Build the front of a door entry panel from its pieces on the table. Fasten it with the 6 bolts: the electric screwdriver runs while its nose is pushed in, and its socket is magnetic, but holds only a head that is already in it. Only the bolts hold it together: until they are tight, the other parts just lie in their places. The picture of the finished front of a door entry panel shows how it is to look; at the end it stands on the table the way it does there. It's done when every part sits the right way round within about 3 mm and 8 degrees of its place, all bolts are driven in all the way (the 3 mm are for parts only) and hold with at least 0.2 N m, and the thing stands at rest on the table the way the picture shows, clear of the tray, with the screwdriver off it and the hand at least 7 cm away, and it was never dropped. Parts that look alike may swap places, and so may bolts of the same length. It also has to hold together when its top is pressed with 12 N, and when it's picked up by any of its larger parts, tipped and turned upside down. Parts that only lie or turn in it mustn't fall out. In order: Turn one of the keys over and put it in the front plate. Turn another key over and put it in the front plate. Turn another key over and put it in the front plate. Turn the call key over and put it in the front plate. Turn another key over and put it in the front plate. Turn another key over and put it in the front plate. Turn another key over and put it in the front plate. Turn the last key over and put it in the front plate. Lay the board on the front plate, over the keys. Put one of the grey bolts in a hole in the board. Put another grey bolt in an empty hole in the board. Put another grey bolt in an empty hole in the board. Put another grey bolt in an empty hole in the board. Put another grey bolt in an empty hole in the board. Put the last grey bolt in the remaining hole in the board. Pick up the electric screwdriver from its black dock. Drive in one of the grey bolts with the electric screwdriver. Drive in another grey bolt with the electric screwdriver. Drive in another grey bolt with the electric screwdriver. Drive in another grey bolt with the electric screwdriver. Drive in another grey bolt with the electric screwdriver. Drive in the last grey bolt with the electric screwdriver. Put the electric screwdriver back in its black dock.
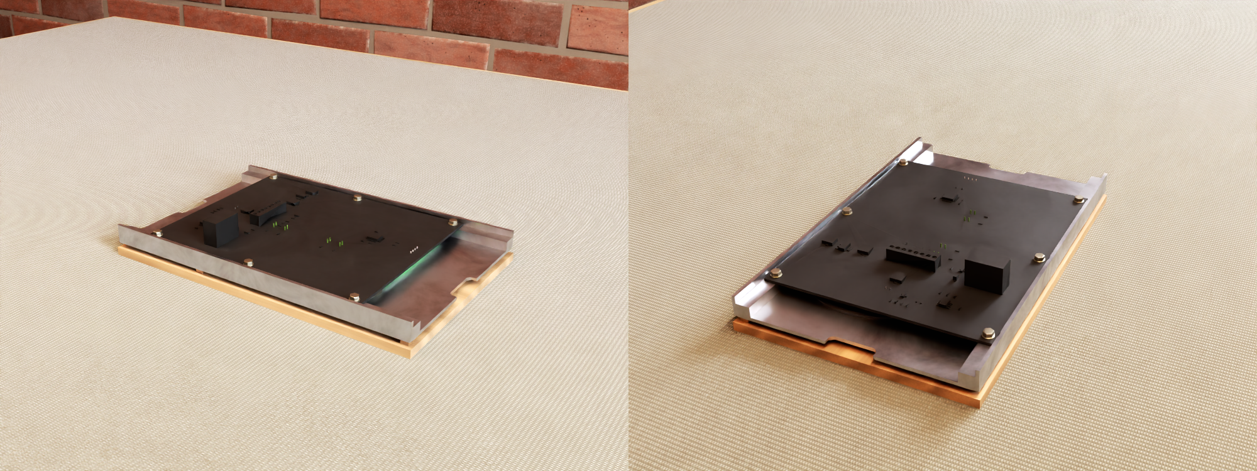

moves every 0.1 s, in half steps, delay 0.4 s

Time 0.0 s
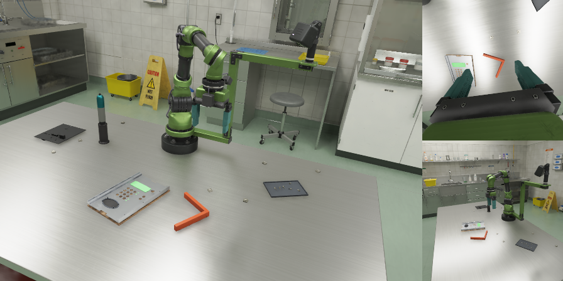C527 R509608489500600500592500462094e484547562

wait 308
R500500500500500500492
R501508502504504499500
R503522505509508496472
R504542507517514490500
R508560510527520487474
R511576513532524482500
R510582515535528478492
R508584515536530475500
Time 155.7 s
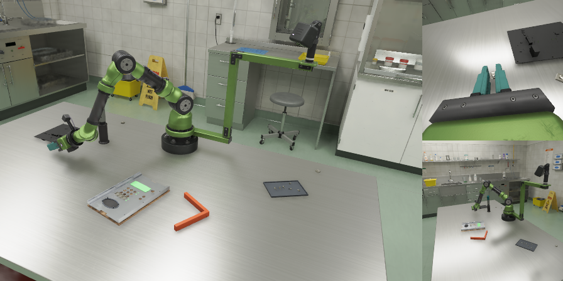C527 R344668552417547530534500594016e426573551

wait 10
R503492497501500498500
R508480494499500496500
R524468488495500488500
R545456479493500481500
R562452469491500473500
R574458464488500468500
R581466460487500463500
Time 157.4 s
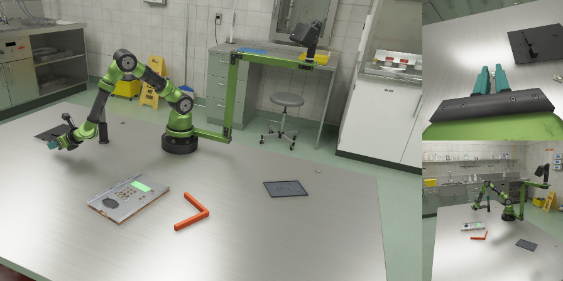C527 R346665551418549530534500594016e429569553

R586472459488500461500
R590480460486500461500e536470543
R592488459486500461500
R590496458486500459500
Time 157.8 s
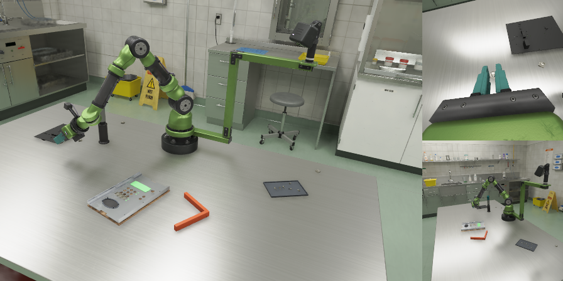C527 R360656544430567525534500594016e442556561

R591504456486500459500
R591510456484502458500
R593516457486502459500
R591524456486500461500
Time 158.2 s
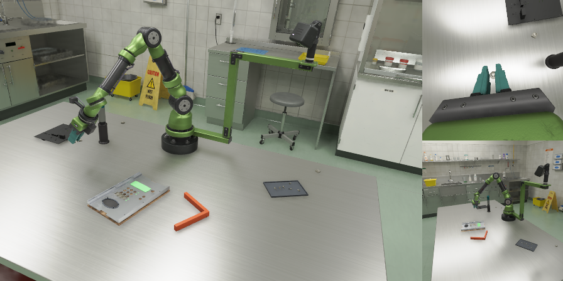C527 R380651535452586517534500594016e449551568

R590534458486500461500
R588542460486500461500
R585548461487500463500
R575552467488500468500
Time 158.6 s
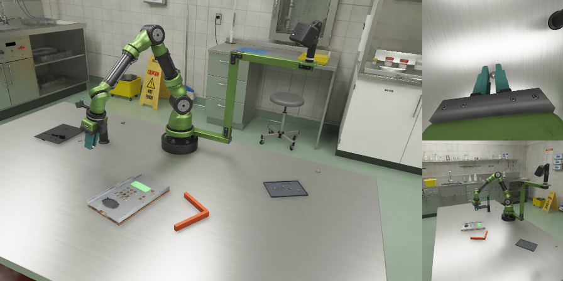C527 R400654526480598507534500594016e449550570

R562554471491500473500
R543550479493500481500
R522540487
R505528497501500504500
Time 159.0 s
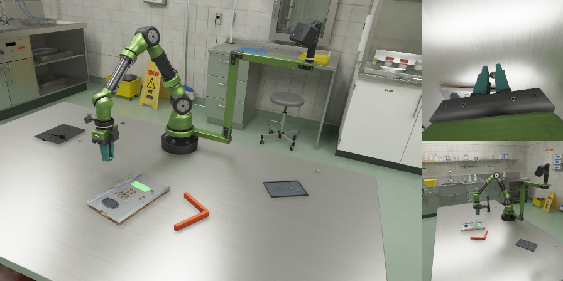C527 R418663517508600498534500594016e441554568

R496514501505500514500
R491504502507500521500
R491500504509500521500
R489502503507500519500
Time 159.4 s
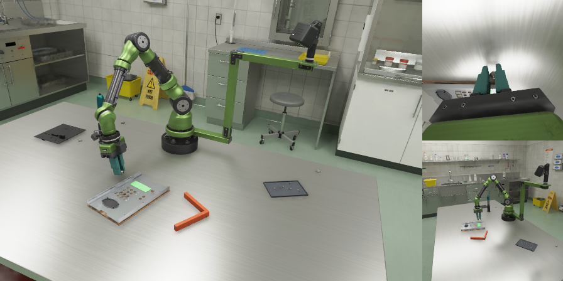C527 R426673513518598494534500594016e435559565

R489502503506500516500
R489504503506500516500
R491504504504500516500
R491504504503502513500
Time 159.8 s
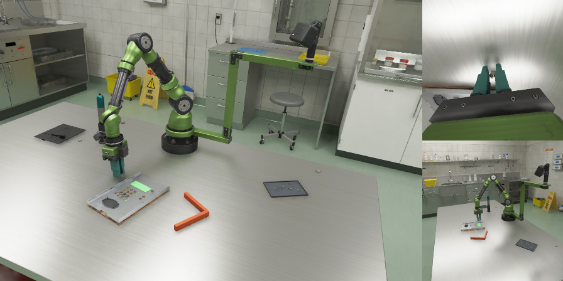C527 R425674514505600499534500594016e441557560

R493504502504502509500
R496502501503500505500
R498502499501498502514
R498502499500500500508
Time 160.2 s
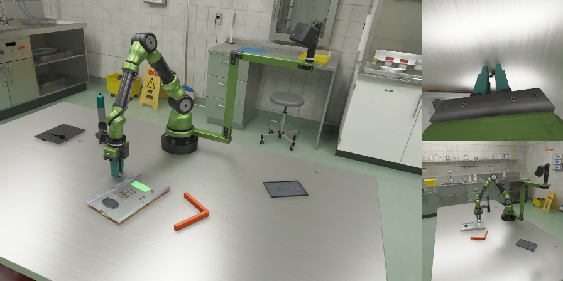C527 R423674514494600502534500594016e445556557

R500502500
hold
hold
hold
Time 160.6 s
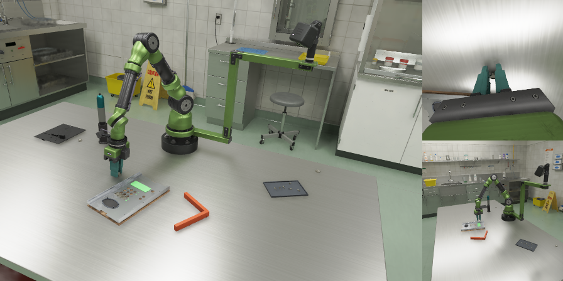C527 R422674515490599504534500594016e446556557

hold
R500498500499500498500
R500494500498500491500
R504490499493500479500
R511488497488500468506
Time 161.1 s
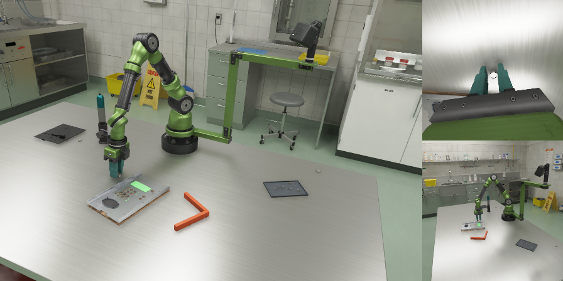C527 R422675515491599504534500594024e446556556

R516488494484500458500
R519488493482500452500
R517490492483500456500
R512492493486500467500e466522520
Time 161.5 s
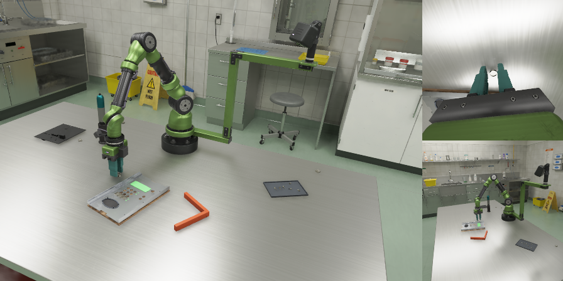C527 R423673514505600499534499594024e441557562

R509496496493500481500
hold
hold
hold
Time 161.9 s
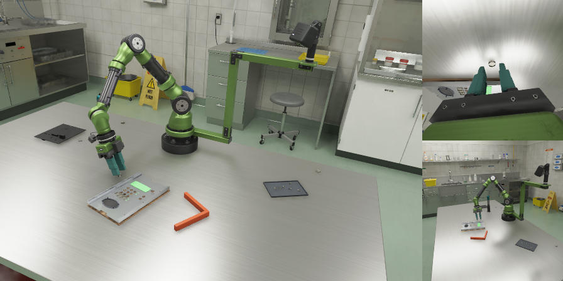C527 R427670513536593487535500594030e430562570

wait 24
R498502501504500509500
R498504501507498521500
R498508501513498535500
R495510503517500544500
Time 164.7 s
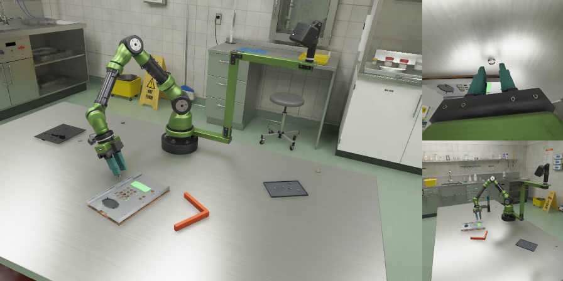C527 R427670512538591486535500594030e429562570

R496510501516500542500
R498512499510498532500
R498510499505498518500
hold
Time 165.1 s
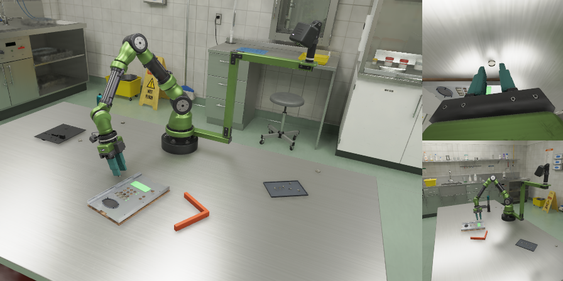C527 R427672513520598494534499594030e439557563

R500502500
R500502500500500500497
hold
hold
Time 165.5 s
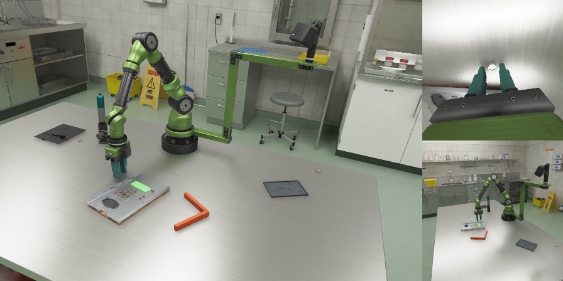C527 R426674513500600500533500594030e445556558

hold
R500500500500500500497
hold
R500500500500500500497
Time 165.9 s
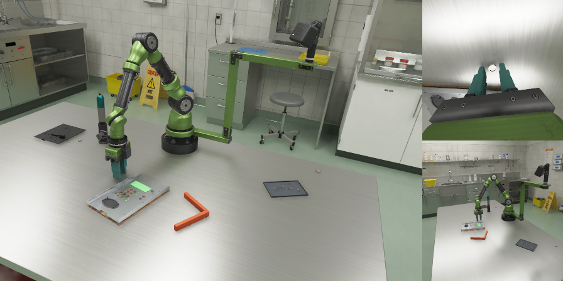C527 R426674513500600500533500594027e445556558

hold
R500500500500500500497
hold
R500500500500500500497
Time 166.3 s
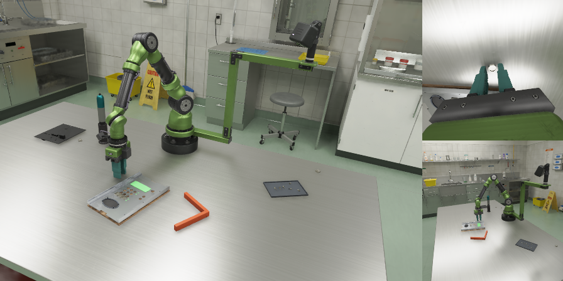C527 R426674513500600500533500594021e445556558

hold
R500500500500500500497
hold
R500498500
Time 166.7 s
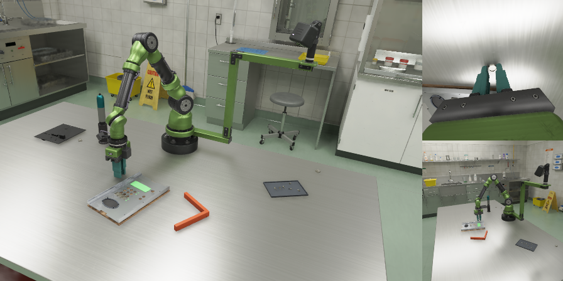C527 R426674513500600500533500594016e445556558

R500492500
R502484501
R507472496500502500500
R515464490500504500500
R532466475500508500500
R550472462500510500500
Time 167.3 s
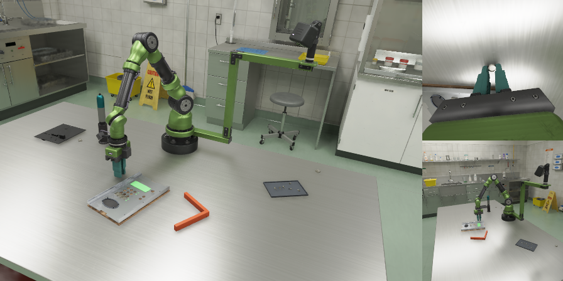C527 R426673513500600500533500594016e446555559

R567480452500514500500
R579488445501516498500
R584494442501516498500
R582502442500518500500
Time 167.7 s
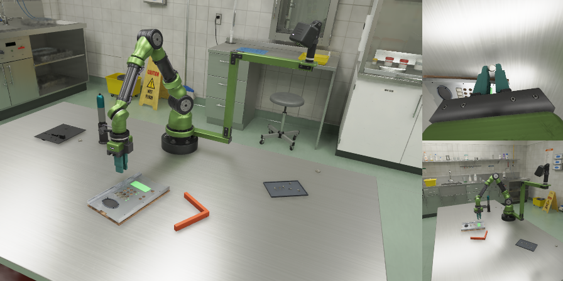C527 R431666509500600500537500593016e452552559

R575510444500516500500
R567516452500514500500
R549522466498510499500
R531524477498506499500
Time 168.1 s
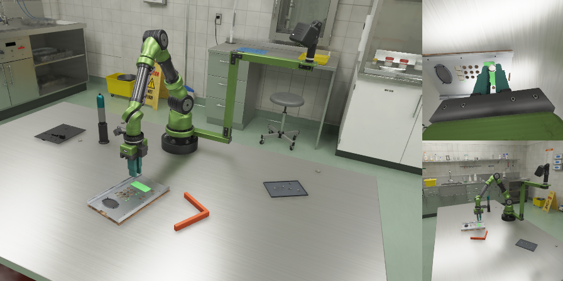C527 R448664497500600501548499588016e457554552

R516520488
R505514495
hold
hold
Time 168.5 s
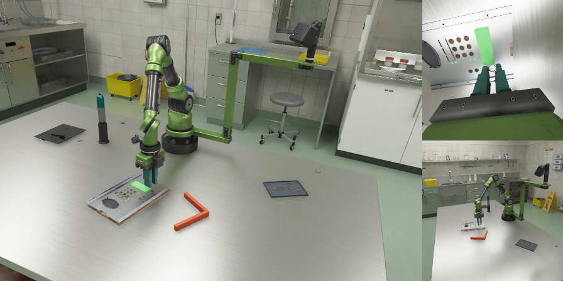C527 R461668488500600501556500583016e459557544

hold
hold
hold
hold
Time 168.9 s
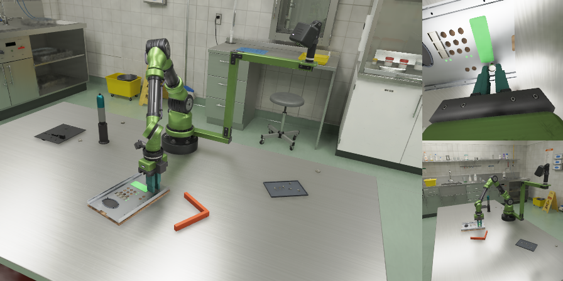C527 R463670487500600500556500583016e459558542

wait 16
R500502500
R499504502500502500500
R499504502
R500506500
R500508500
R500508500
R500506500
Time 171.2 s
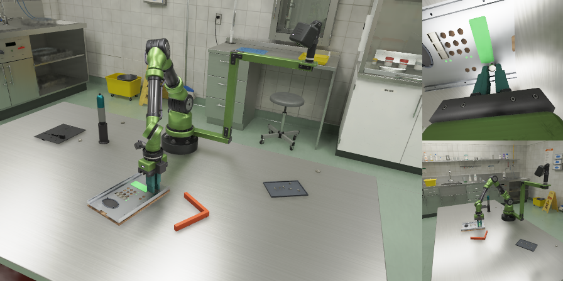C527 R462671487500600500557500582016e459558542

hold
R500500500500500500503
hold
hold
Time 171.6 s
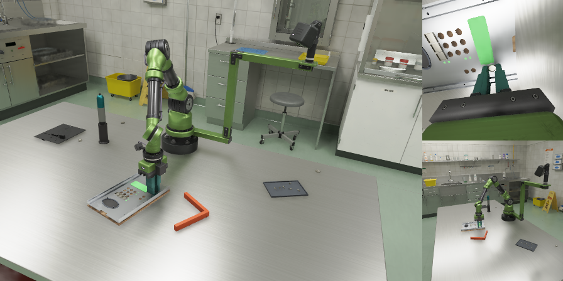C527 R462672487500600500557500582016e459559541

R500496500
R500490500500500500507
R500484500
R500480500500500500507
R500480500
R500486500
